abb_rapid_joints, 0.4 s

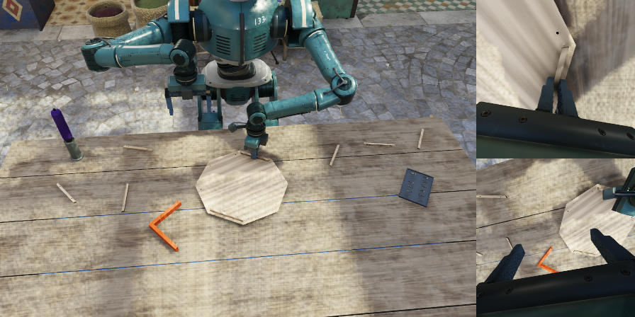R joints 96 52 -78 121 -78 102 -109, 371 -189 280, 0 0 -100, 0 100 0, 110. L joints 70 22 -99 107 -113 80 -28, 353 32 25, 0 1 -100, -90 44 0, 9. Torso joints 381. Base. Camera 1293 -118 1064, -66 6 -75, 9 100 0
T_ROB_R: MoveAbsJ [96.1,51.7,-78.5,120.9,-78.1,102.0,-109.1], vmax, fine, tool0;
T_ROB_R: g_MoveTo 110.0;
T_ROB_L: MoveAbsJ [70.1,21.6,-99.4,106.6,-113.0,80.4,-27.7], vmax, fine, tool0;
T_ROB_L: g_MoveTo 8.6;
Set_torso [380.8];
Set_base [0.0,0.0,0.0];

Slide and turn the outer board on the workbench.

T_ROB_R: MoveAbsJ [96.1,51.8,-78.5,121.0,-78.1,101.9,-109.1], vmax, fine, tool0;
T_ROB_L: MoveAbsJ [66.2,12.0,-98.4,106.5,-116.3,84.4,-5.9], vmax, fine, tool0;
T_ROB_L: g_MoveTo 0.0;
Set_base [0.1,0.1,0.0];
